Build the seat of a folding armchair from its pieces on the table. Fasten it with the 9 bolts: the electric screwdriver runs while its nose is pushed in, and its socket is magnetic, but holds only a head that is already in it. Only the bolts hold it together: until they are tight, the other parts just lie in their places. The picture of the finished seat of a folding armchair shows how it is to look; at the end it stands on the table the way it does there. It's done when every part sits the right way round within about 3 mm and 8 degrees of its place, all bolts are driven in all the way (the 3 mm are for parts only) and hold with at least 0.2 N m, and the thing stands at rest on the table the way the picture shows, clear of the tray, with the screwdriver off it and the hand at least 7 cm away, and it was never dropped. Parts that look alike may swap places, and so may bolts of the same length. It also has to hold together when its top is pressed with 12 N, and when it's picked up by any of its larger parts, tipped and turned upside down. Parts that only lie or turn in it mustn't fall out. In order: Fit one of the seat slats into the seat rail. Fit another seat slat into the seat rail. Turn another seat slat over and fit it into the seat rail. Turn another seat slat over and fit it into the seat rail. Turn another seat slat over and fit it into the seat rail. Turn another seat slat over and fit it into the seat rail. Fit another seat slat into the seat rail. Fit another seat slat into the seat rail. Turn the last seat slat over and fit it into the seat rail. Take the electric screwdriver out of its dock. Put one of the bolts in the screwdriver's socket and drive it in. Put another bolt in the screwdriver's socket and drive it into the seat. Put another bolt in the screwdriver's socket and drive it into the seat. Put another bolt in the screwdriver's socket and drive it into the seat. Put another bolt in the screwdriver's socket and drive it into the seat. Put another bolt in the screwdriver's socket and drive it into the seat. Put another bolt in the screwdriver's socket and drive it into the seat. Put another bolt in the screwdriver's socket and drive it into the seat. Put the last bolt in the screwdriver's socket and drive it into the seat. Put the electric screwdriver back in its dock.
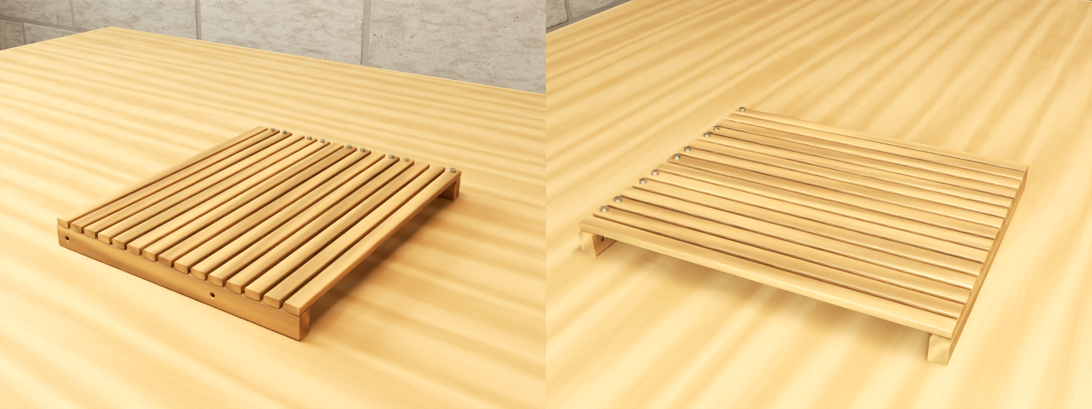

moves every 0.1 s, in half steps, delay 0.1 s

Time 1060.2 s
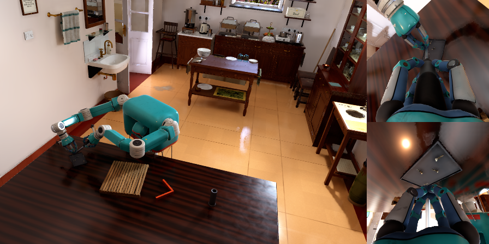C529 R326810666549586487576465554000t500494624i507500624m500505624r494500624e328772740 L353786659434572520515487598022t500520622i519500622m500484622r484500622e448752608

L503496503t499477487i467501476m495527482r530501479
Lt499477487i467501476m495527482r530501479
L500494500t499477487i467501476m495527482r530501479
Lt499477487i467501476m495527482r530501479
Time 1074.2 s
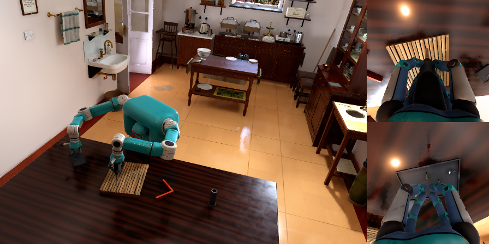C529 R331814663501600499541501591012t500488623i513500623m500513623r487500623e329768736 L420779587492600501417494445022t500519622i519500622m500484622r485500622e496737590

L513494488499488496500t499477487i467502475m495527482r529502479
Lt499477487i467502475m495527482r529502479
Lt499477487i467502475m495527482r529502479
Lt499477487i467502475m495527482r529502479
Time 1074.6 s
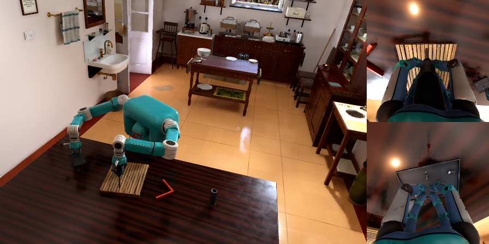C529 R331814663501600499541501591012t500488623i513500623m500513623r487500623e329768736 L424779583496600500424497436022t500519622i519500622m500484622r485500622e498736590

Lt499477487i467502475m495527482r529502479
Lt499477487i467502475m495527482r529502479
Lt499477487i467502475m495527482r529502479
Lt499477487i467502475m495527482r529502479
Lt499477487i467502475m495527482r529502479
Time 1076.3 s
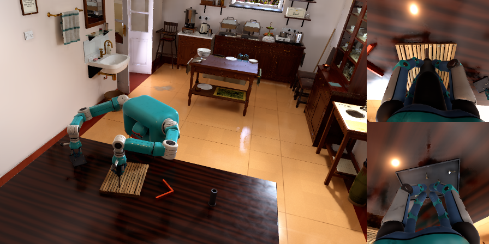C529 R331814663501600499541501591012t500488623i513500623m500513623r487500623e329768736 L424779583496600500423497436022t500519622i519500622m500484622r485500622e498736590

Lt499477487i467502475m495526482r529502479
Lt499477487i467502475m495526482r529502479
Lt499477487i467502475m495526482r529502479
Lt499477487i467502475m495526482r529502479
Lt499477487i467502475m495526482r529502479
Lt499477487i467502475m495526482r529502479
Lt499477487i467502475m495526482r529502479
Lt499477487i467502475m495526482r529502479
Lt499477487i467502475m495526482r529502479
Lt499477487i467502475m495526482r529502479
L501498499t499477487i467502475m495526482r529502479
L500502492t499477487i467502475m495526482r529502479
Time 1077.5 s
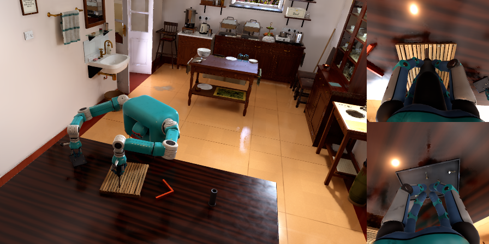C529 R331814663501600499541501591012t500488623i513500623m500513623r487500623e329768736 L424779583496600500423497436022t500519622i519500622m500484622r485500622e498736590

L502504490t499477487i467502475m495526482r529502479
L502506496t499477487i467502475m495526482r529502479
L503504503t499477487i467502475m495526483r529502480
L501502504t499477487i467502475m495526483r529502480
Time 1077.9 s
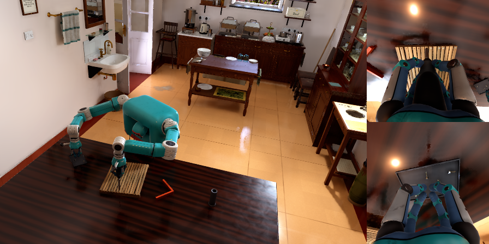C529 R331814663501600499541501591012t500488623i513500623m500513623r487500623e329768736 L424781581496600500423497436022t500519622i519500622m500484622r485500622e498737589

Lt499477487i467502475m495526482r529502479
L501498501t499477487i467502475m495526482r529502479
Lt499477487i467502475m495526483r529502480
Lt499477487i466502475m495526483r529502480
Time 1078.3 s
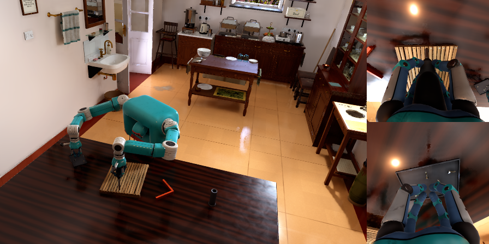C529 R331814663501600499541501591012t500488623i513500623m500513623r487500623e329768736 L424782582496600500423497436022t500519622i519500622m500484622r485500622e498738589

Lt499477487i466502475m495526483r529502480
Lt499477486i466502474m495526482r529502479
Lt499477486i466502474m495526482r529502479
Lt499477487i466502475m495526483r529502480
Lt499477487i466502475m495526483r529502480
Lt499477487i466502475m495526483r529502480
Lt499477486i466502474m495526482r529502479
Lt499477486i466502474m495526482r529502479
Lt499477487i466502475m495526483r529502480
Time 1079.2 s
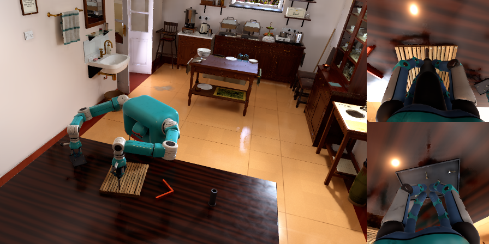C529 R331814663501600499541501591012t500488623i513500623m500513623r487500623e329768736 L424782582496600500423497436022t500519622i519500622m500484622r485500622e498738589

Lt499477487i466502475m495526483r529502480
Lt499477487i466502475m495526483r529502480
Lt499477486i466502474m495526482r529502479
Lt499477486i466502474m495526482r529502479
Lt499477487i466502475m495526483r529502480
Lt499477487i466502475m495526483r529502480
Lt499477487i466502475m495526483r529502480
Lt499477486i466502474m495526482r529502479
Lt499477486i466502474m495526482r529502479
L501498504t499477487i466502475m495526483r529502480
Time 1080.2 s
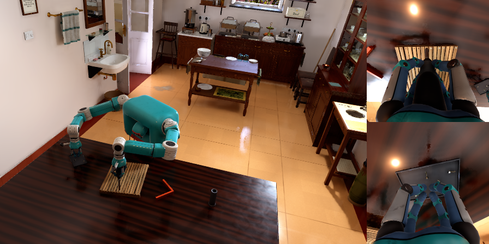C529 R331814663501600499541501591012t500488623i513500623m500513623r487500623e329768736 L424782582496600500423497436022t500519622i519500622m500484622r485500622e498738589

Lt499477487i466502475m495526483r529502480
L501498504t499477487i466502475m495526483r529502480
L503498503t499477486i466502474m495526482r529502479
L503498503t499477486i466502474m495526482r529502479
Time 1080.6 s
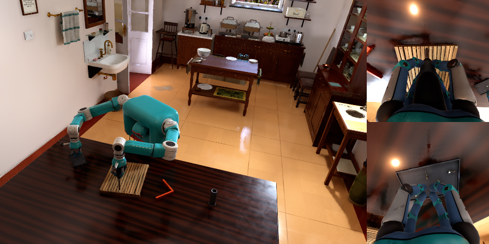C529 R331814663501600499541501591012t500488623i513500623m500513623r487500623e329768736 L424782582496600500423497436022t500519622i519500622m500484622r485500622e498738589

L501498501t499477487i466502475m495526483r529502480
L501498501t499477487i466502475m495526483r529502480
L501498501t499477487i466502475m495526483r529502480
L501498501t499477486i466502474m495526482r529502479
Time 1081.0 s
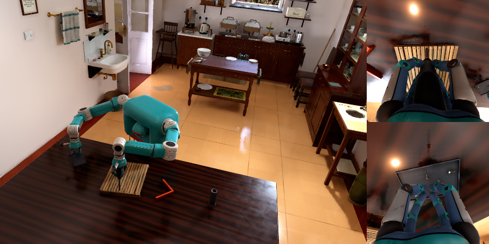C529 R331814663501600499541501591012t500488623i513500623m500513623r487500623e329768736 L424783582496600500423497436022t500519622i519500622m500484622r485500622e498738589

L500500503t499477486i466502474m495526482r529502479
Lt499477487i466502475m495526483r529502480
L501498501t499477487i466502475m495526483r529502480
Lt499477487i466502475m495526483r529502480
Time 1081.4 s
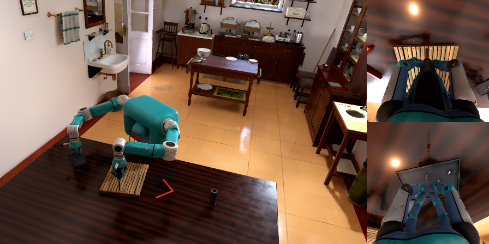C529 R331814663501600499541501591012t500488623i513500623m500513623r487500623e329768736 L424784582496600500423497436022t500519622i519500622m500484622r485500622e498739589

Lt499477486i466502474m495526482r529502479
Lt499477486i466502474m495526482r529502479
L501494501t499477487i466502475m495526483r529502480
Lt499477487i466502475m495526483r529502480
Lt499477487i466502475m495526483r529502480
Lt499477486i466502474m495526482r529502479
L501496501t499477486i466502474m495526482r529502479
L500498503t499477487i466502474m495526483r529502480
Lt499477487i466502474m495526483r529502480
L500498503t499477487i466502474m495526483r529502480
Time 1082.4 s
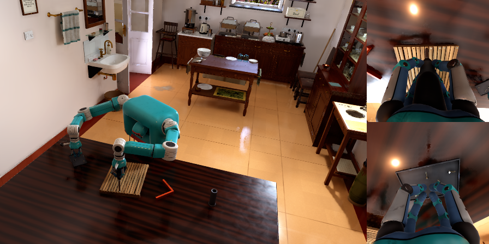C529 R331814663501600499541501591012t500488623i513500623m500513623r487500623e329768736 L424784582496600500423497436022t500519622i519500622m500484622r485500622e498739589

L501498501t499477487i466502474m496526483r529502480
L501500501t499477487i466502474m496526483r529502480
Lt499477487i466502474m496526483r529502480
L501500501t499477487i466502474m496526483r529502480
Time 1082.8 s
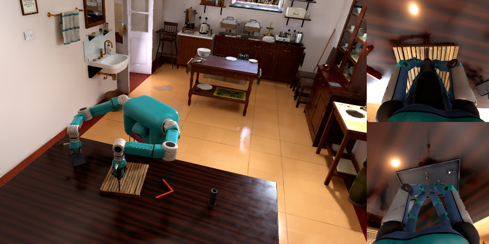C529 R331814663501600499541501591012t500488623i513500623m500513623r487500623e329768736 L424785582496600500423497436022t500519622i519500622m500484622r485500622e498739589

L501500501t499477487i466502474m496526483r529502480
L501500501t499477487i466502474m496526483r529502480
Lt499477487i466502474m496526483r529502480
L501500501t499477487i466502474m496526483r529502480
Lt499477487i466502474m496526483r529502480
Lt499477487i466502474m496526483r529502480
Lt499477487i466502474m496526483r529502480
Lt499477487i466502474m496526483r529502480
Lt499477487i466502474m496526483r529502480
Lt499477487i466502474m496526483r529502480
Lt499477487i466502474m496526483r529502480
Lt499477487i466502474m496526483r529502480
Lt499477487i466502474m496526483r529502480
Lt499477487i466502474m496526483r529502480
Lt499477487i466502474m496526483r528502480
Lt499477487i466502474m496526483r528502480
Lt499477487i466502474m496526483r528502480
Lt499477487i466502474m496526483r528502480
Lt499477487i466502474m496526483r528502480
Lt499477487i466502474m496526483r528502480
Lt499477487i466502474m496526483r528502480
Lt499477487i466502474m496526483r528502480
Lt499477487i466502474m496526483r528503480
Lt499477487i466502474m496526483r528503480
Lt499477487i466502474m496526483r528503480
Lt499477487i466502474m496526483r528503480
Lt499477487i466502474m496526483r528503480
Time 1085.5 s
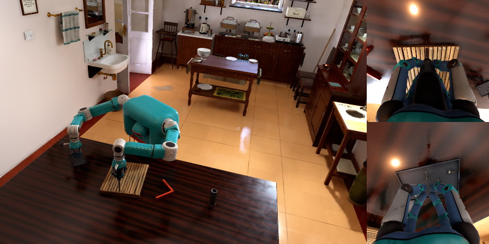C529 R331814663501600499541501591012t500488623i513500623m500513623r487500623e329768736 L424785582496600500423497436022t500519622i519500622m500484622r485500622e498739589

Lt499477487i466502474m496526483r528503480
Lt499477487i466502474m496526483r528503480
Lt499477487i466502474m496526483r528503480
Lt499477487i466502474m496526483r528503480
Lt499477487i466502474m496526483r528503480
Lt499477487i466502474m496526483r528503480
Lt499477487i466502474m496526483r528503480
Lt499477487i466502474m496526483r528503480
Lt499477487i466502474m496526483r528503480
Lt499477487i466502474m496526483r528503480
Lt499477487i466502474m496526483r528503480
Lt499477487i466502474m496526483r528503480
Lt499477487i466502474m496526483r528503480
Lt499477487i466502474m496526483r528503480
Lt499477487i466502474m496526483r528503480
Lt499477487i466502474m496526483r528503481
Lt499477487i466502474m496526483r528503481
Lt499477487i466502474m496526483r528503480
Lt499477487i466502474m496526483r528503480
Lt499477487i466502474m496526483r528503481
Lt499477487i466502474m496526483r528503481
Lt499477487i466502474m496526483r528503481
Lt499477487i466502474m496526483r528503481
Lt499477487i466502474m496526483r528503481
Lt499477487i466502474m496526483r528503481
Lt499477487i466502474m496526483r528503481
Lt499477487i466502474m496526483r528503481
Lt499477487i466502474m496526483r528503481
Lt499477487i466502474m496526483r528503481
Lt499477487i466502474m496526483r528503481
Lt499477487i466502474m496526483r528503481
Lt499477487i466502474m496526483r528503481
Lt499477487i466503474m496526483r528503481
Lt499477487i466503474m496526483r528503481
Lt499477487i466503474m496526483r528503481
Lt499477487i466503474m496526483r528503481
Lt499477487i466503474m496526483r528503481
Lt499477487i466503474m496526483r528503481
Lt499477487i466503474m496526483r528503481
Lt499477487i466503474m496526483r528503481
Lt499477487i466503474m496526483r528503481
Lt499477487i466503474m496526483r528503481
L501504501t499477487i466503474m496526483r528503481
L501506501t499477487i466503474m496526483r528503481
L501506501t499477487i466503474m496526483r528503481
L500508503t499477487i466503474m496526483r528503481
Lt499477487i466503474m496526483r528503481
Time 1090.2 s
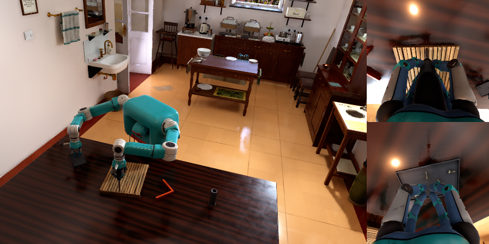C529 R331814663501600499541501591012t500488623i513500623m500513623r487500623e329768736 L424785582496600500423497436022t500519622i519500622m500484622r485500622e498739589

L501508501t499477487i466503474m496526483r528503481
Lt499477487i466503474m496526483r528503481
Lt499477487i466503474m496526483r528503481
L503508500t499477487i466503474m496526483r528503481
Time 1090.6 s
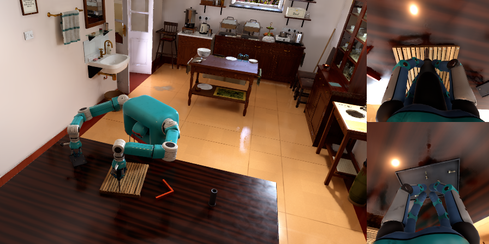C529 R331814663501600499541501591012t500488623i513500623m500513623r487500623e329769736 L424786582496600499423497436022t500519622i519500622m500484621r485500622e498740589

Lt499477487i466503474m496526483r528503481
L503508503t499477487i466503474m496526483r528503481
Lt499477487i466503474m496526483r528503481
L500508503t499477487i466503474m496526483r528503481
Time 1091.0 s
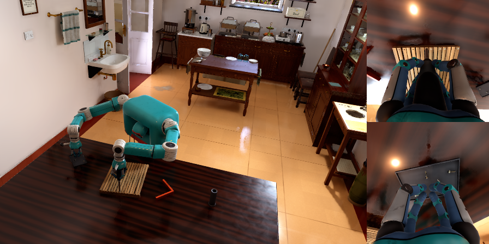C529 R331814663501600499541501591012t500488623i513500623m500513623r487500623e329769736 L424786583496600499423497436022t500519622i519500622m500484621r485500622e498740589

L499510501t499477487i466503474m496526483r528503481
Li466503474m496526483r528503481
Lt499477487i466503474m496526483r528503481
Lt499477487i466503474m496526483r528503481
